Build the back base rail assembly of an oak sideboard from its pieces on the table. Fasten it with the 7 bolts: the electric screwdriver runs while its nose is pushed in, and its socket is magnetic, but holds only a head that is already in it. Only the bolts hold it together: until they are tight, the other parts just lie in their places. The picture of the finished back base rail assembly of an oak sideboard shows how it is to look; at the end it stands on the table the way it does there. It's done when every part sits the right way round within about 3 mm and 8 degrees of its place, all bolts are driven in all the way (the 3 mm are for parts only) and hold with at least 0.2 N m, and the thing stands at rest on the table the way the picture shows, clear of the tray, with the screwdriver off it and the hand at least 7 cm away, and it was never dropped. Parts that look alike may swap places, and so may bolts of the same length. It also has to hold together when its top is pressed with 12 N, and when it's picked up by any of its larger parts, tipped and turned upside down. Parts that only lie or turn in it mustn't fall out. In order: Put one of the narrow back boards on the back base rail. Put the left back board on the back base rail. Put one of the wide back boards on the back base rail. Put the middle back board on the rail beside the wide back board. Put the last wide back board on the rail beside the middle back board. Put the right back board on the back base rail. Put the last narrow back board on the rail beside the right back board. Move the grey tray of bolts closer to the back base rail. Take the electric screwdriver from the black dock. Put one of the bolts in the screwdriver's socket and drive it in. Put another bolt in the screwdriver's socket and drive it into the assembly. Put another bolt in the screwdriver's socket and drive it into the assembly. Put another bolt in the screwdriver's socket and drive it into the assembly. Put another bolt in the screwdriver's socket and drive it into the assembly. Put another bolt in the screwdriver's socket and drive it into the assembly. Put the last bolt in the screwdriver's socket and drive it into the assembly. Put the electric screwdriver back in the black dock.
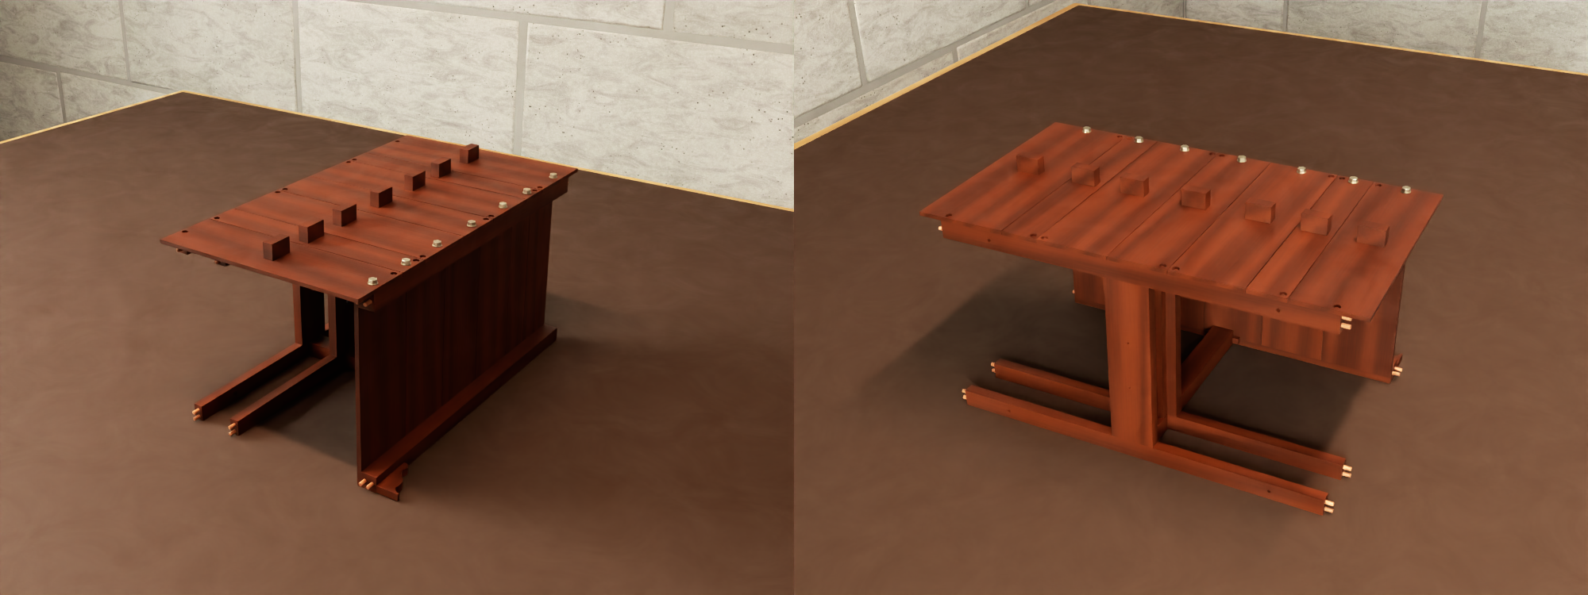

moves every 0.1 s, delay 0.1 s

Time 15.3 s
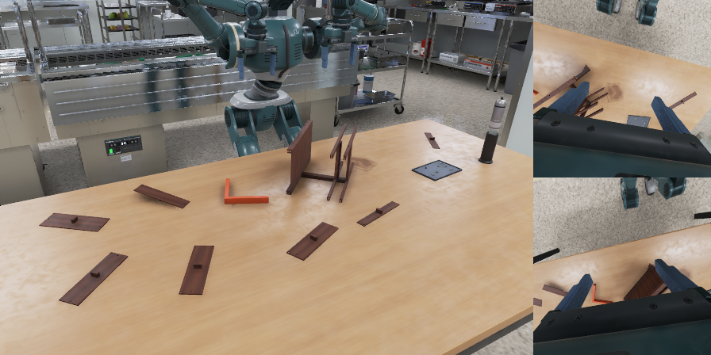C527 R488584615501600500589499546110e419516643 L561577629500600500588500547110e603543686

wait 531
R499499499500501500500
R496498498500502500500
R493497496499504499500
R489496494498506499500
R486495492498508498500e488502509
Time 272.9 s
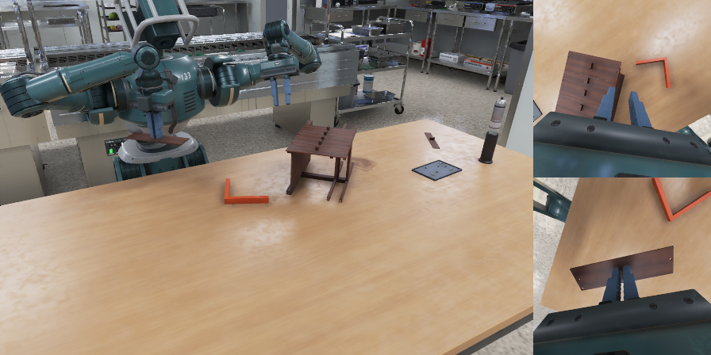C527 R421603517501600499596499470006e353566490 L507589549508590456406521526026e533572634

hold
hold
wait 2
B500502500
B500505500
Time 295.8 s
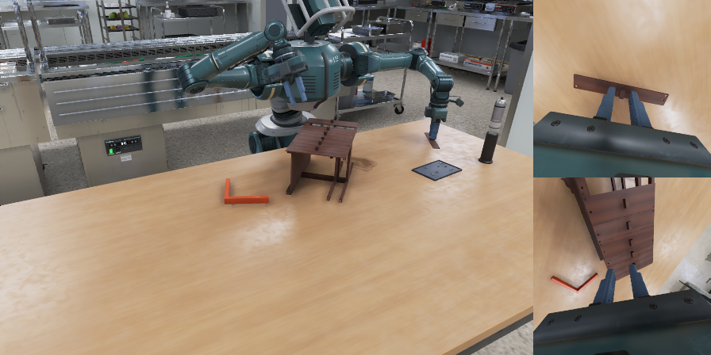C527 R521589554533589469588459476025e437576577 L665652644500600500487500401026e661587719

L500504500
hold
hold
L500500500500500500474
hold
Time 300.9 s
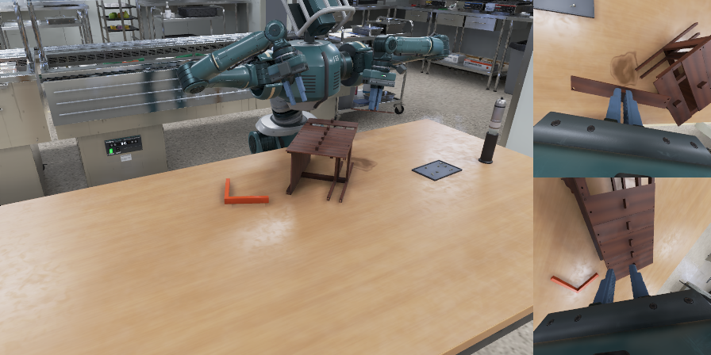C527 R522589554533589469588459476025e437576577 L586608598488597478409480463007e655564653

L455481475494517498500
L454484475494518497500
L455489475496518496500
L457498476500520494500
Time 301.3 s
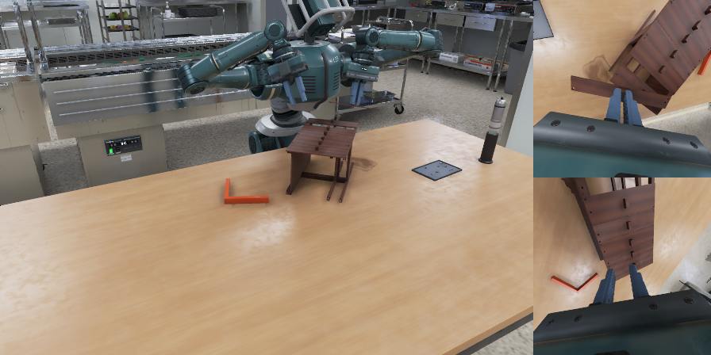C527 R521589554533589469588459476025e437576577 L567600587485595474402482489007e641558638

L459507478503521491500
L470521485508520490500
L481532492513517489500
L493532497513512490500
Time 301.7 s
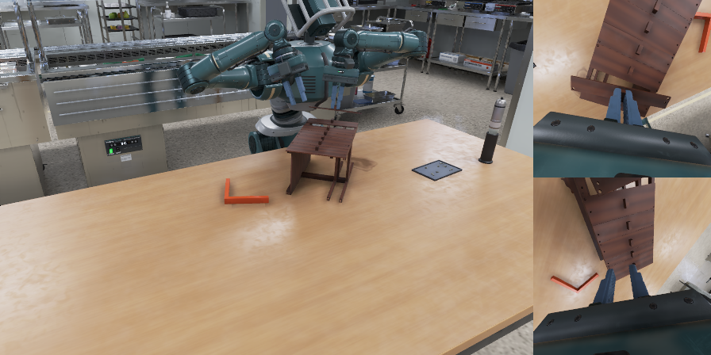C527 R521589554533589469588459476025e438576577 L551603579490598483402493518007e622558624

L499525501510507493500
L502514502505503496500
L501506501502501499500
hold
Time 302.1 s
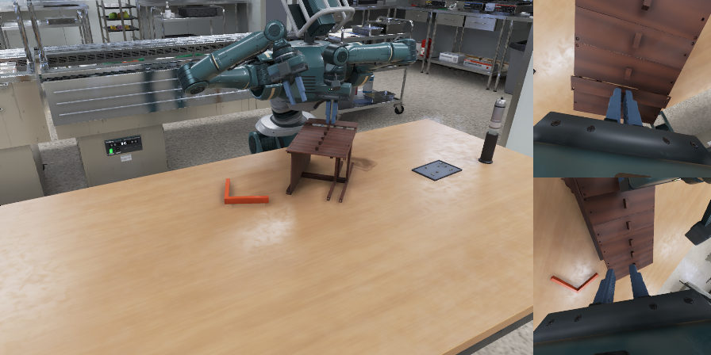C527 R521589554533589469588459476025e437576577 L549614578499600499404500529007e614563618

L500500500500500500500
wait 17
L500501501
L499502501
L499502501
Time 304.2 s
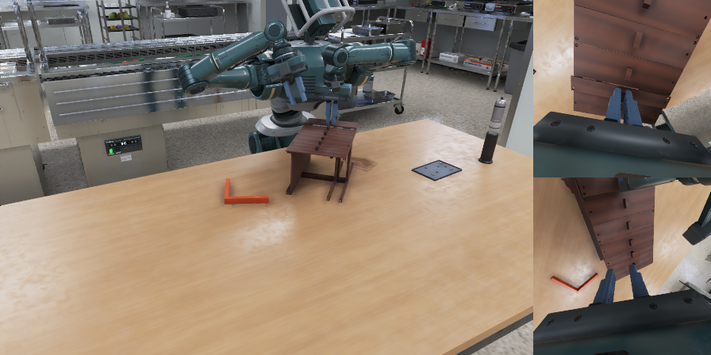C527 R521589554533589469588459476025e437576577 L549614579500600499405500530007e614563618

L500502500
L500502500
L500503500
L500503500
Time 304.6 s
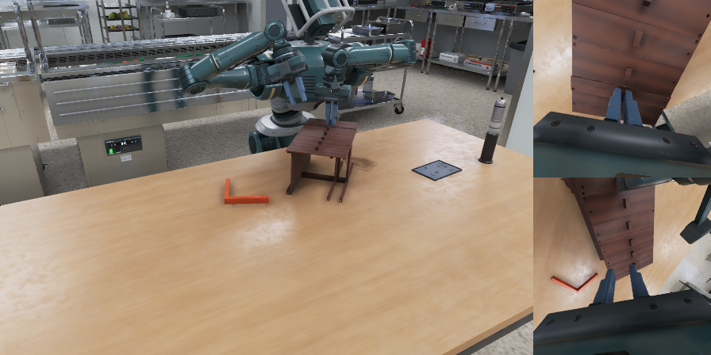C527 R521589554533589469588459476025e437576577 L549615579500600499404500530007e614564618

L500503500
L500502500
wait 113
L500501500
L500500500500500500519
hold
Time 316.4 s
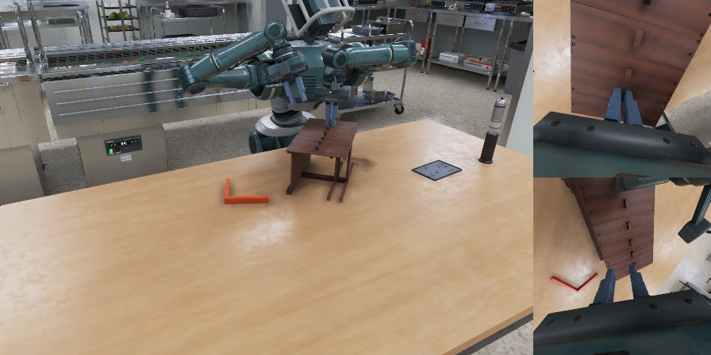C527 R521589554533589469588459476025e437576577 L549616579500600499404500530007e614564618

hold
hold
hold
hold
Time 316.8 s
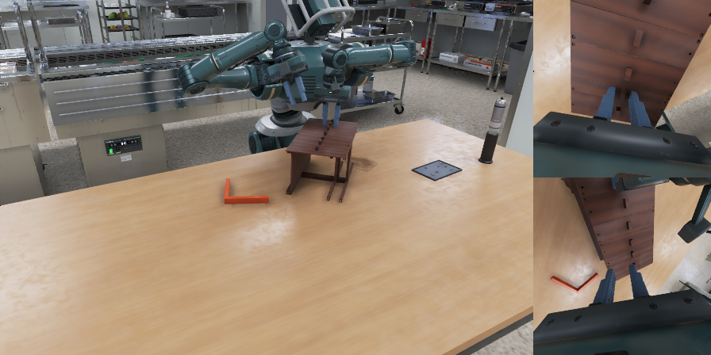C527 R521589554533589469588459476025e437576577 L549616579500600499404500530026e614564618

L500499500
L500492500
L501485499500500500540
L504483498500501500540
L510485496500502500540
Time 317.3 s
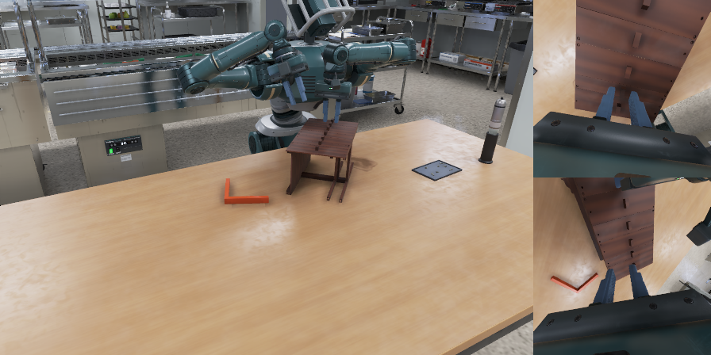C527 R521589554533589469588459476025e437576577 L549612579500600499405500530031e614562619

L524490491500504500540
L537496487500506500540
L546502483500508500540
L549505482501509500540
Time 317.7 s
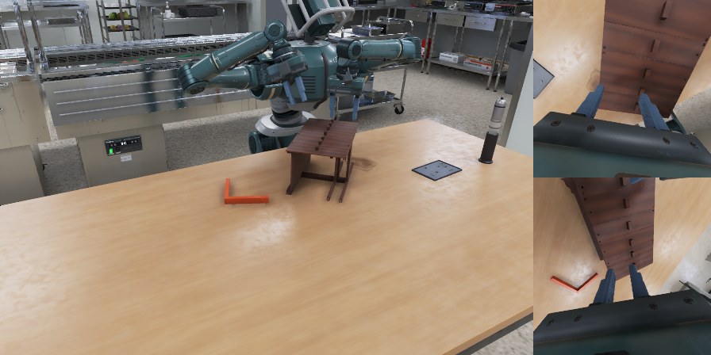C527 R522589554533589469588459476025e437576577 L561608575499600499407500536067e619562621

L551508481501509500539
L551509482500509500500
L550510484499509499500
L550510485500509499500
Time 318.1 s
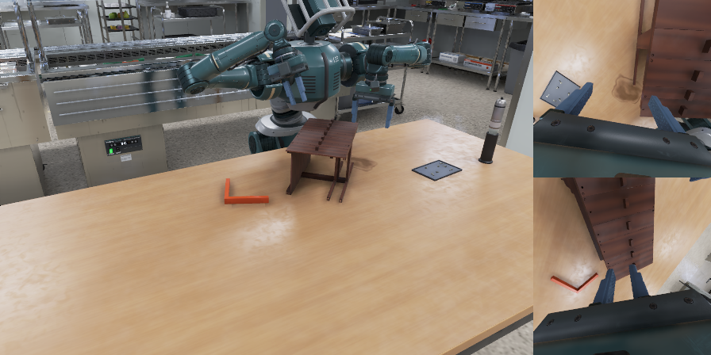C527 R522589554533589469588459476025e437576577 L582612567499600500413499549103e629566625

L550511488500509500500
L552511491500509500500
L553511495500510500500
L553511499500510500500
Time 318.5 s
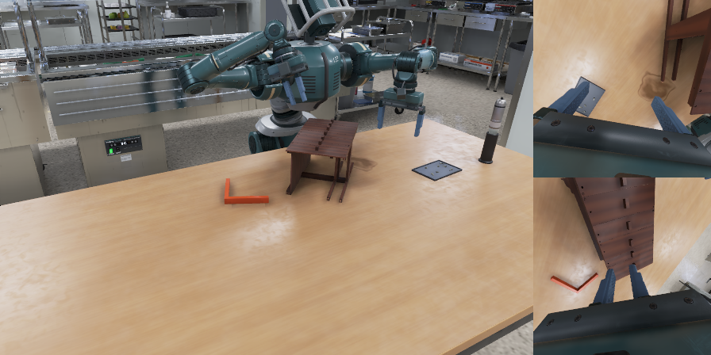C527 R521589554533589469588459476025e437576577 L604616563499600500420499560110e637570629

L553513505500509500500
L551515510500509499500
L548518515500509499500
L546521518500509500500
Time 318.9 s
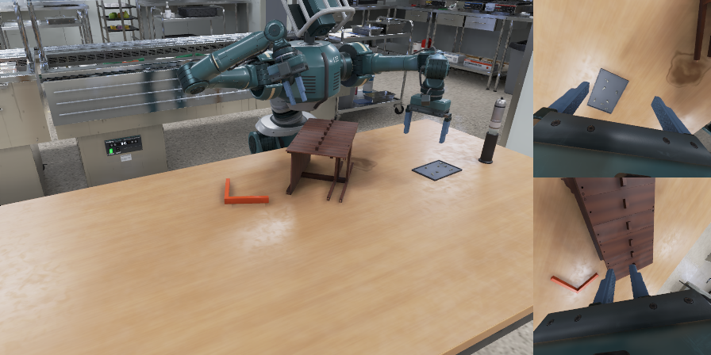C527 R522589554533589469588459476025e437576577 L625622566500600500429500570110e646575636

L540529518500510500500
L533537515500510500500e516514519
L522543510500508500500
L513542506500506500500
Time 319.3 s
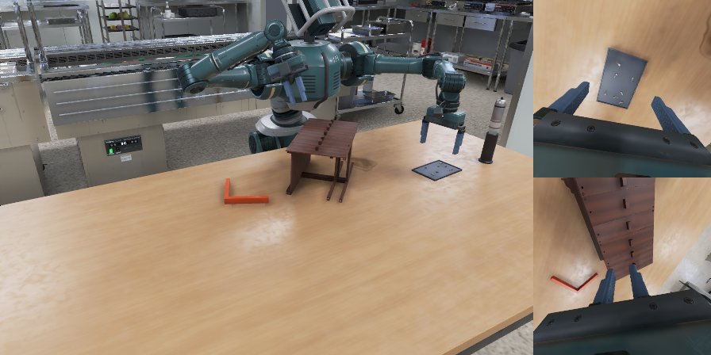C527 R522589554533589469588459476025e437576577 L641635573499600500439499580110e655580646

L505535503500505500500
L502524501500503500500
L500512500
hold
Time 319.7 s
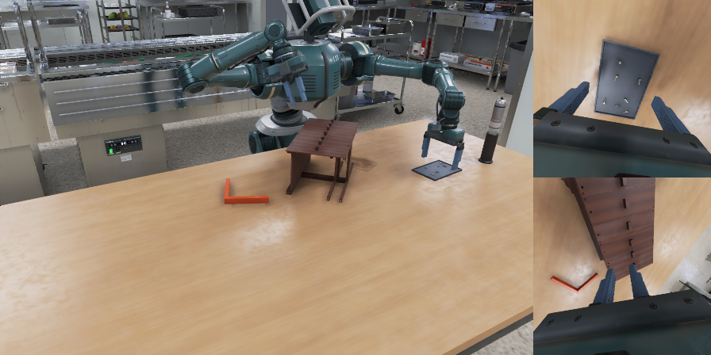C527 R521589554533589469588459476025e437575577 L644648574499600501445499583110e656587648

hold
hold
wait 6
L500504500
L500511499
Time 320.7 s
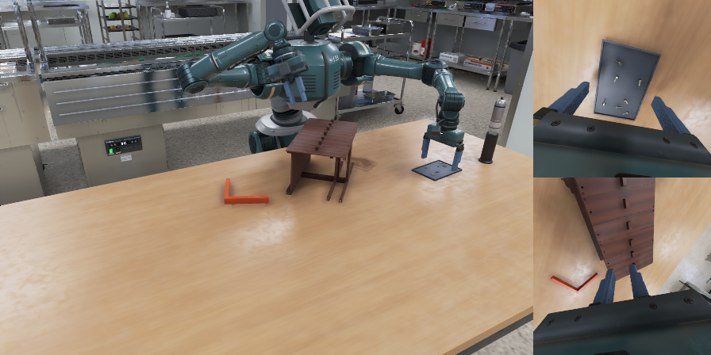C527 R521589554533589469588459476025e437575577 L644649574499600500444499583110e656587648

L500516499
L500515500
L500510500
L500504500
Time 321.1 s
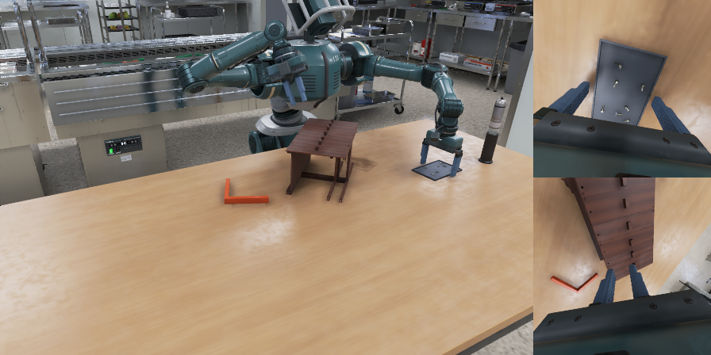C527 R521589554533589469588459476025e437575577 L643654574499600500444499583110e656590647

hold
L500500501500500500460
L500500501500500500460
L500500500500500500460
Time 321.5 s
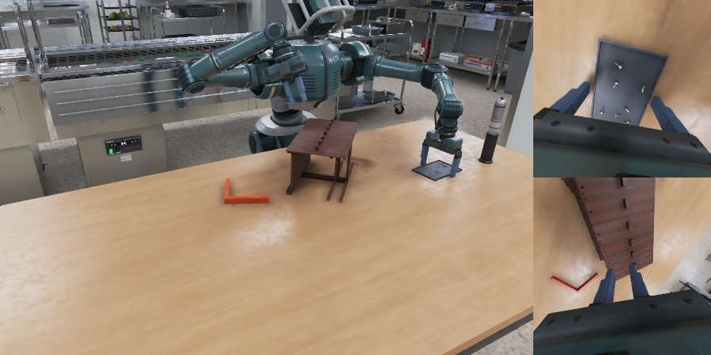C527 R521589554533589469588459476025e437575577 L643655574499600500444499583103e656590647

L500500500500500500460
L500500500500500500490
L500500500500500500490
L500500500500500500490
L500497500
L500494500
L500491500
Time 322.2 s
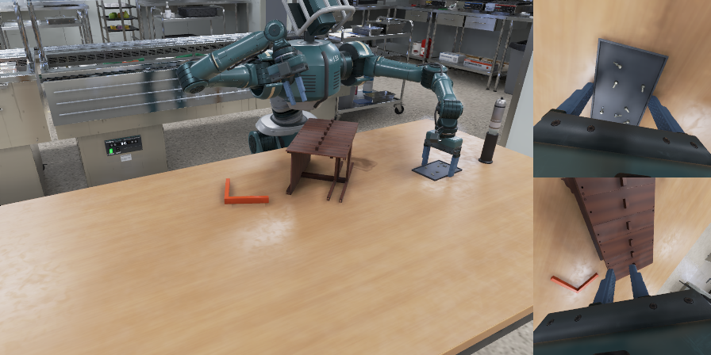C527 R522589554533589469588459476025e437575577 L643655574499600500444499583096e656590647

L499489499
L499491499
L499491499
L500493499
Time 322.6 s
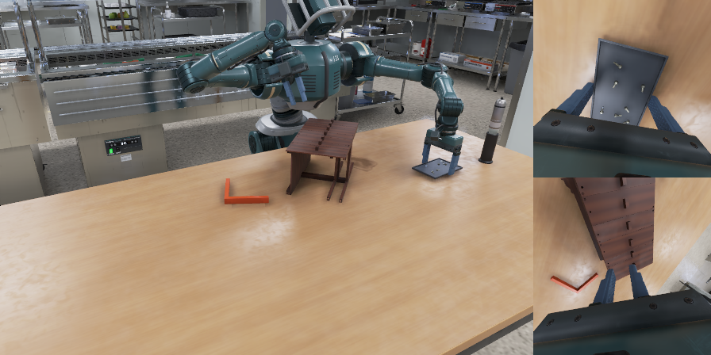C527 R522589554533589469588459476025e437575577 L643653574499600501445499583096e656589647

hold
hold
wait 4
L499497501
L494497506
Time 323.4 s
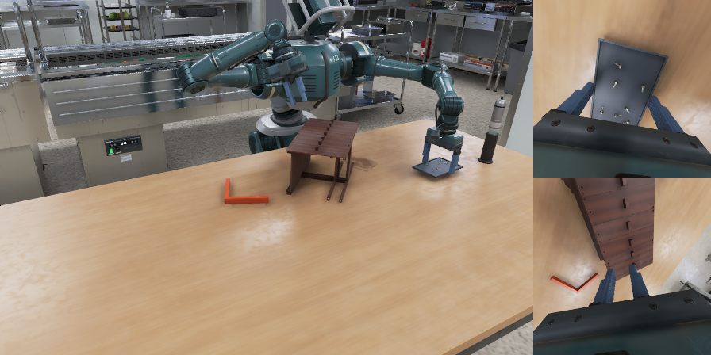C527 R522589554533589469588459476025e437575577 L643652574499600500444499583096e656589647

L486496512
L474496521
L465496528
L459497533
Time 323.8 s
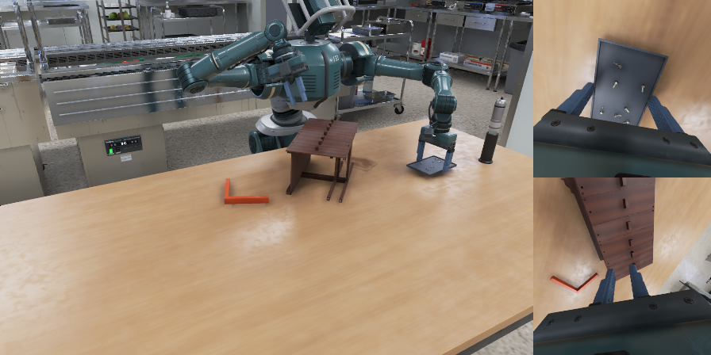C527 R522589554533589469588459476025e437575577 L638652578499600500444500583096e658589650

L458496533
L456496534e504496507
L456497534
L457497534
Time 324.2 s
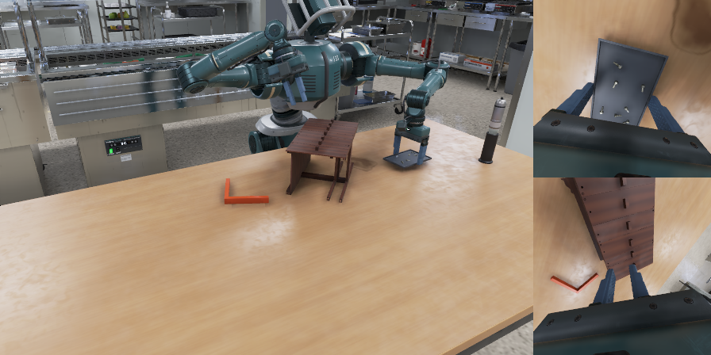C527 R522589554533589469588459476025e437576577 L620651592499600500444500583096e660588655

L456496535500500500500
L456497535
L456498535e494499488
L459499533
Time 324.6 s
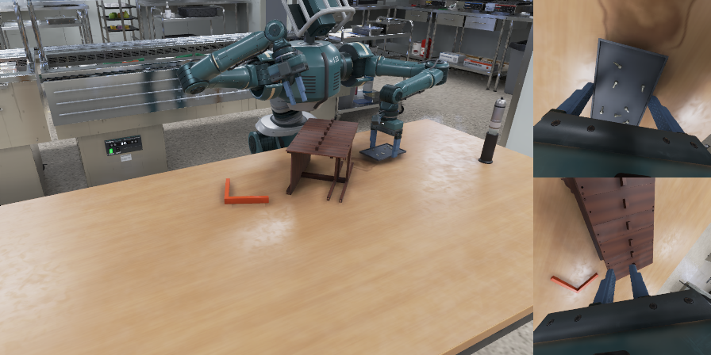C527 R522589554533589469588459476025e437576577 L601651607500600499444500583096e660588654

L462500531
L470502524
L480502515
L491503507
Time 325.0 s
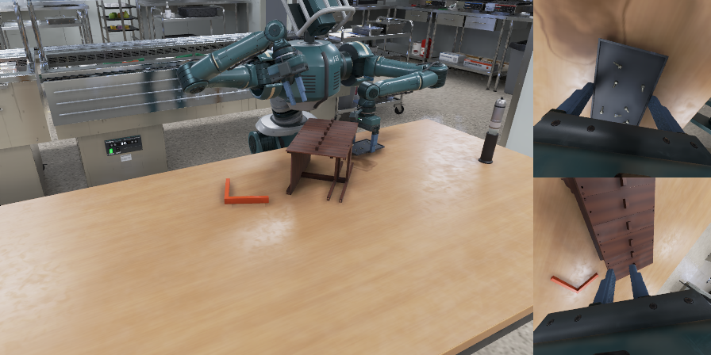C527 R522589554533589469588459476025e437576577 L586652619500600499444500583096e656589647

L497503502
L500503500
L500502500
hold
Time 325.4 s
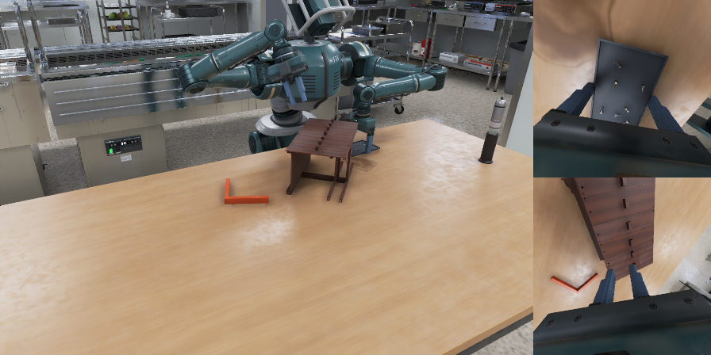C527 R522589554533589469588459476025e437576577 L583654621499600500444500583096e655591646

hold
hold
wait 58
L500501500499500500514
hold
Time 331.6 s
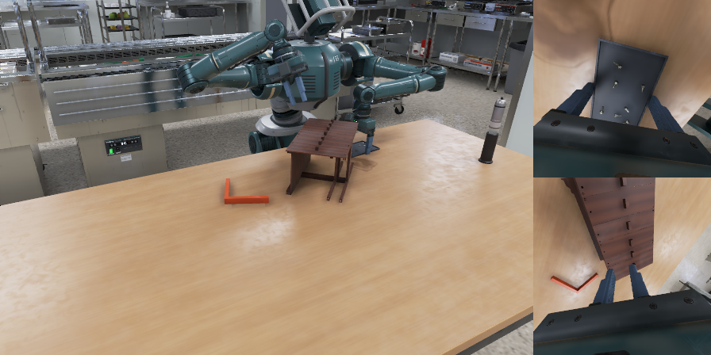C527 R522589554533589469588459476025e437576577 L583655621499600500444500583096e655592646

L500501500
hold
L500499500
L500491500
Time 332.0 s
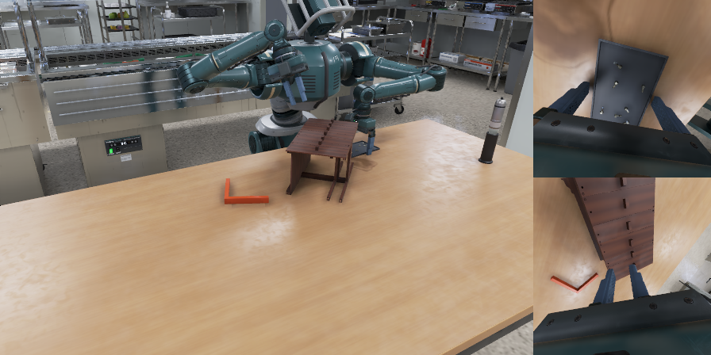C527 R521589554533589469588459476025e437576577 L583655621499600499445500583110e655592646

L500482500
L502478500
L507477499499500499500e504482506
Re501500500 L515472499497500499500
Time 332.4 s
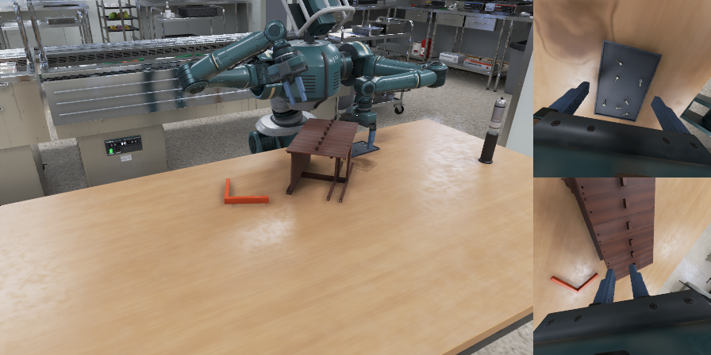C527 R521589554533589469588459476025e437576577 L584648621499600499444501583110e655588646

L523466498495500499500
L529464499494500499500e517481536
L534462497492500499500
L535464498492500498500
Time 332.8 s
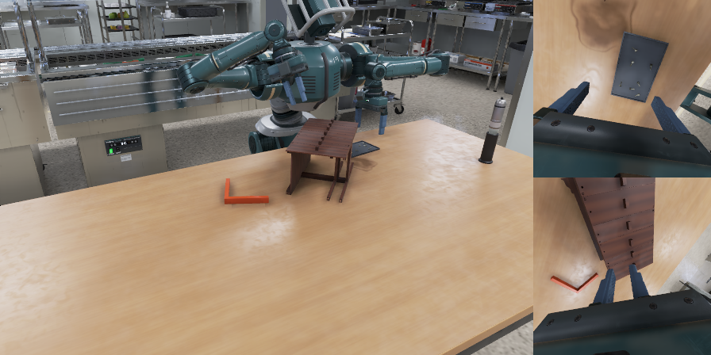C527 R522589554533589469588459476025e437576577 L594633620501600491444508583110e660580657

L536464497493500498500
L537462497493500498500
L537463498492500498500
L537463498492500498500
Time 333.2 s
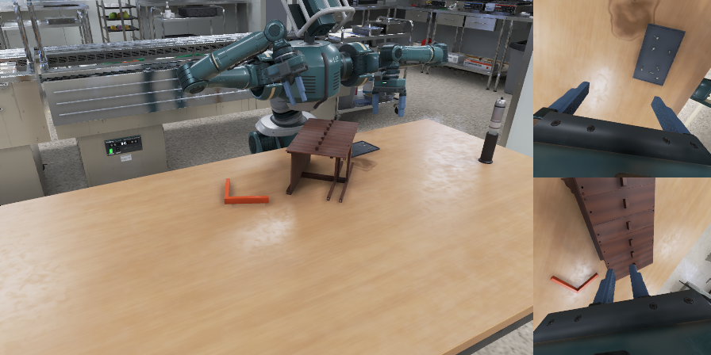C527 R521589554533589469588459476025e437576577 L609618619503598479445519581110e666576675

L537464497492500499500
L537464497492500499500
L536464497492500498500e499497527
L534466498493500498500
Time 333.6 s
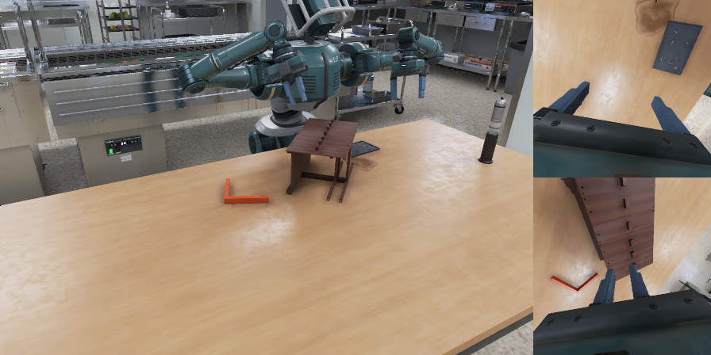C527 R522589554533589469588459476025e437576577 L625602618504595468446529579110e667575690

L531469498494500498500
L523477499495500499500
L516484499496499499500
L508492500
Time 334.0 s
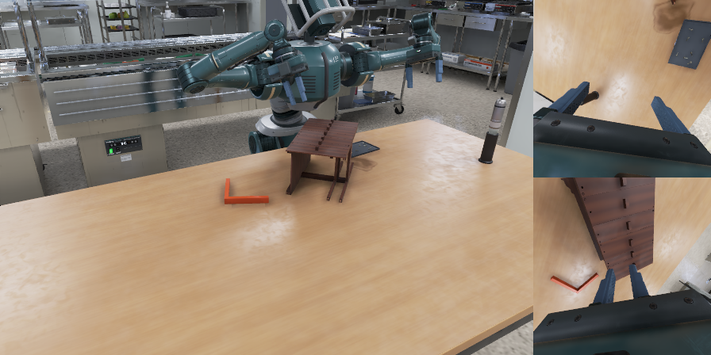C527 R522589554533589469588459476025e437576577 L637591618506591460446537576110e666575698

hold
hold
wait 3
B499503506
B497508518
